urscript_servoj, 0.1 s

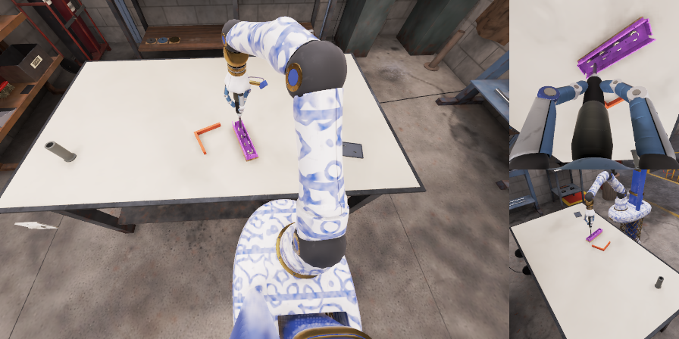R joints -5 36 21 76 -13 67 -107, 584 181 179, 5 3 -100, -70 71 -1, 22, tips 0 -19 146, 17 9 146, -17 10 147. Torso joints 454. Base. Camera 6 148 700, 48 -2 -88, -5 -100 0
servoj([-0.0927, 0.6365, 0.3734, 1.3189, -0.2238, 1.1682, -1.8693])
rq_move(215)
set_thumb([0.000, -0.019, 0.146])
set_index([0.017, 0.009, 0.146])
set_middle([-0.017, 0.010, 0.147])
set_torso([0.454])
set_base([0.000, 0.000, 0.0000])

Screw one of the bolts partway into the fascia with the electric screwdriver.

servoj([-0.0930, 0.6349, 0.3734, 1.3184, -0.2241, 1.1703, -1.8688])
rq_move(242)
set_thumb([-0.001, 0.005, 0.133])
set_index([-0.009, -0.006, 0.129])
set_middle([0.011, -0.007, 0.127])
